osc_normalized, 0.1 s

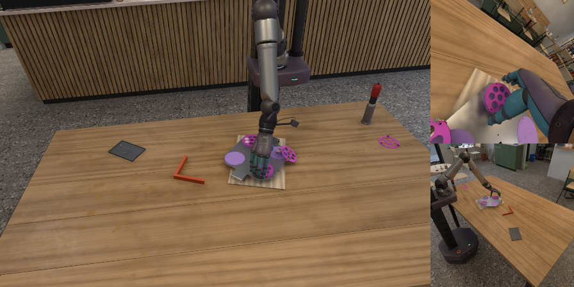R 600 -155 51, 2 -2 -100, 91 -41 3, 96, tips 15 -10 124, 21 101 126, 4 104 125, -13 104 121, -27 100 104. Base. Camera 1454 -401 877, -78 5 -62, 10 99 -4

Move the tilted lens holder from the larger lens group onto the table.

[-0.008, 0.016, 0.047, 0.000, 0.000, 0.027, -1.00, 0.000, 0.000, 0.000, 0.000, 0.000, 0.000, 0.000, -0.008, 0.000, 0.000, 0.000, 0.000, 0.000, 0.000, 0.000, 0.000, 0.000, 0.000]
